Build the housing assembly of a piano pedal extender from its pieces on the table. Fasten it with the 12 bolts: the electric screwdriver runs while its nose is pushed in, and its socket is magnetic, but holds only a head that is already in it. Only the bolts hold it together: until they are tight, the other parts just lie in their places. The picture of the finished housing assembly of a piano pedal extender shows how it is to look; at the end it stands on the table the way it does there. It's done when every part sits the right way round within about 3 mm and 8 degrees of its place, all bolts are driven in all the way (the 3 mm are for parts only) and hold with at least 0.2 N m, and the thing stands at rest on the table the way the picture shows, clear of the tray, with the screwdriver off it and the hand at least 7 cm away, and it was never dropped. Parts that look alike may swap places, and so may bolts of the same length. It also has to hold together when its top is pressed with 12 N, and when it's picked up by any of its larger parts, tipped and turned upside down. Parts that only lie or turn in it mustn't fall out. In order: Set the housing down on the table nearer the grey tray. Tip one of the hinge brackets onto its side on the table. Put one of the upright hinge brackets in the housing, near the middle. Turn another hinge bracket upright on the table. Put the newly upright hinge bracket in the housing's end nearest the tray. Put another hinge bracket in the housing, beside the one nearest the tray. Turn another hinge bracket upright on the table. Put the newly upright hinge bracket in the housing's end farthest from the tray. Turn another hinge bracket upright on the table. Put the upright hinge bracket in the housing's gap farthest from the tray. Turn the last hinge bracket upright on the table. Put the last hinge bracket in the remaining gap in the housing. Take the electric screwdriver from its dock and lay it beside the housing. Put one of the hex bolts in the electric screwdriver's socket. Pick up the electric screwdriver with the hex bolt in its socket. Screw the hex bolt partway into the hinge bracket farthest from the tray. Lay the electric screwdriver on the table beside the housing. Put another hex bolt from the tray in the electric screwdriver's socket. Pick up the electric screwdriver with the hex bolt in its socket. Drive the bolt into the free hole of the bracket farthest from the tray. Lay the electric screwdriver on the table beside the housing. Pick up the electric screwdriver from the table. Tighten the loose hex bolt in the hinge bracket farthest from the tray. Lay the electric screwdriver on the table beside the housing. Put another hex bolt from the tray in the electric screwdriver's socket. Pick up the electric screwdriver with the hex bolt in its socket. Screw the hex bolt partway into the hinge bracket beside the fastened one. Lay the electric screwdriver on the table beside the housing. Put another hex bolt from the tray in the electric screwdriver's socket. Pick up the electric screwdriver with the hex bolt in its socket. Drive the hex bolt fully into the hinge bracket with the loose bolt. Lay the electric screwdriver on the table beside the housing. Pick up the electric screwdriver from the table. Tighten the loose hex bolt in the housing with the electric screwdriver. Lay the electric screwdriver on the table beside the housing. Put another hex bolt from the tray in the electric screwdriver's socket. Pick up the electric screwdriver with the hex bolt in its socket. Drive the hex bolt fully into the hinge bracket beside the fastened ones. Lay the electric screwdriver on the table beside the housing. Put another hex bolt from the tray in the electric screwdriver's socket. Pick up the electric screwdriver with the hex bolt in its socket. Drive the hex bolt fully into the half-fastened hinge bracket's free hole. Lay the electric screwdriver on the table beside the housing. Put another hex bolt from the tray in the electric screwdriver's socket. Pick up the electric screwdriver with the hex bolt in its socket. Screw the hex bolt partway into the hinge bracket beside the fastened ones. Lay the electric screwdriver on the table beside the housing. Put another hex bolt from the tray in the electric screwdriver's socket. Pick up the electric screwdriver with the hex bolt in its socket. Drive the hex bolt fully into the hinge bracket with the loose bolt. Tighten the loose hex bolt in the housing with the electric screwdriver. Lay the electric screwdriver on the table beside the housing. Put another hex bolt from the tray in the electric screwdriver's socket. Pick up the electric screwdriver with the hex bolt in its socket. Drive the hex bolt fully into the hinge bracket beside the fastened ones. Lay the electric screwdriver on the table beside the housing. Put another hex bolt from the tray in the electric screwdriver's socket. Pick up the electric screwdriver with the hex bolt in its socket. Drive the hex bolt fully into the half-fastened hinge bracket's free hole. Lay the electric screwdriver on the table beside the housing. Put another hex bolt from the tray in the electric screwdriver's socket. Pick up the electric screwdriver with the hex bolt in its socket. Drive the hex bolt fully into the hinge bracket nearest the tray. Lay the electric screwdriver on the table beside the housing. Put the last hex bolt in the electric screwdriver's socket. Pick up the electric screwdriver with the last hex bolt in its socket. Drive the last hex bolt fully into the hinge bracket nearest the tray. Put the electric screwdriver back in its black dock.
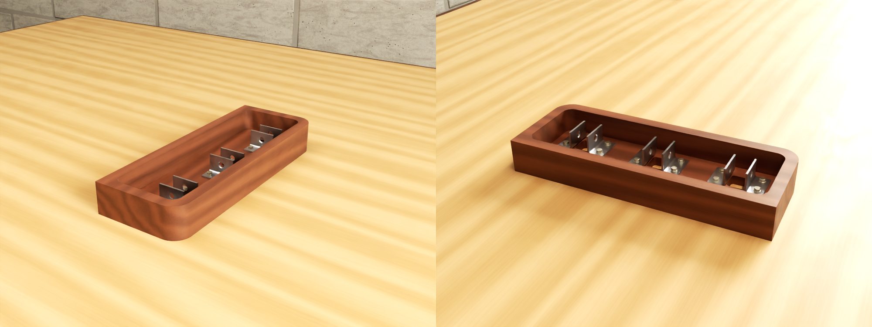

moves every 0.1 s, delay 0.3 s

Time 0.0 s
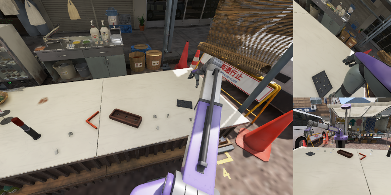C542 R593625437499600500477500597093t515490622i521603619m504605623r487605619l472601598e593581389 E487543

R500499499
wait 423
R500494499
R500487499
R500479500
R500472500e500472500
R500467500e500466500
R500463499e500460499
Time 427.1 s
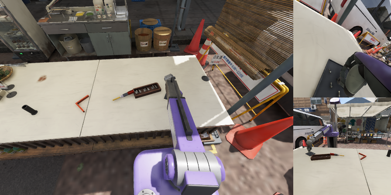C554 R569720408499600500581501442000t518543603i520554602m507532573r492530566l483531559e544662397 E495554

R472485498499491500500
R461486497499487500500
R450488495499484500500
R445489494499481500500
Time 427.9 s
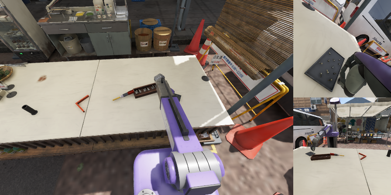C554 R547713406500600498594500465000t518543603i520554602m507533575r492529567l483530560e525657390 E495554

R444496499500471500500
R444496498499470499500
R443496497499469499500
R442496496499469499500
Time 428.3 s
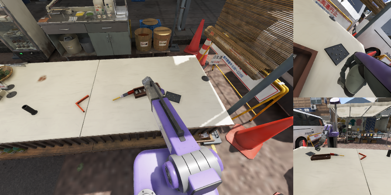C554 R525712406501600497600499498000t518543603i520554602m507533575r492529567l483530560e505655381 E495554

R441497494500468500500
R442499494500468500500
R442501494500467500500
R443503496500468500500
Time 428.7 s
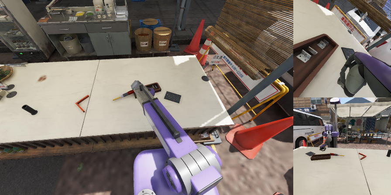C554 R503710405505600497592497538000t518543603i520554602m507533575r492529567l483530560e489654371 E495554

R443504496500468500500
R443503497501468500500
R444501497501469500500
R443501497501469500500
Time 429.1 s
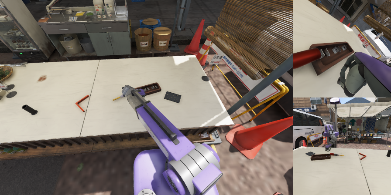C554 R481711403507600499569496573000t518543603i520554602m507533575r492529567l483530560e476655361 E495554

R443502497501470500500
R442504497501471500500
R443505497501473500500
R445506496501475500500
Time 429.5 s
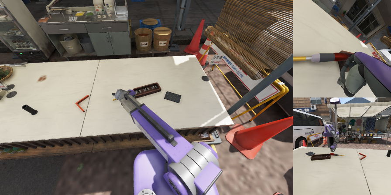C554 R459713402508600502534495594000t518543603i520554602m507533575r492529567l483530560e466656355 E495554

R445508496501476501500
R446510497500478501500
R449512498500482501500
R455512498500485501500
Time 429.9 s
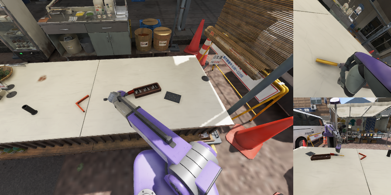C554 R438715401508599506500494600000t518543603i520554602m507533575r492529567l483530560e455658352 E495554

R466514498501489501500
R478516499501493501500
R489514500500496501500
hold
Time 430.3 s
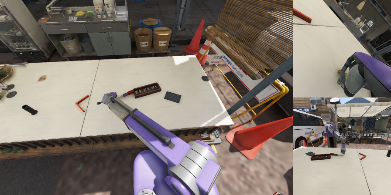C554 R419719400506599508476493597000t518543603i520554602m507533575r492529567l483530560e444662352 E495554

hold
hold
hold
hold
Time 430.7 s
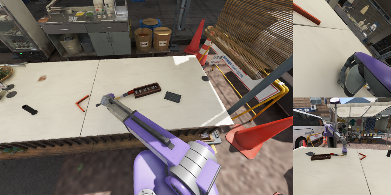C554 R414724400506599509471493596000t518543603i520554602m507533575r492529567l483530560e440667353 E495554

hold
R501499499
R502496499
R505490499t499502499
R510486500
R517487502
R522491505t500502499
R524494507
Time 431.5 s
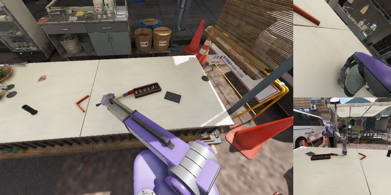C554 R415723399505599509472493596000t518543603i520554602m507533575r492529567l483530560e441666353 E495554

R519496505
R511498502
hold
hold
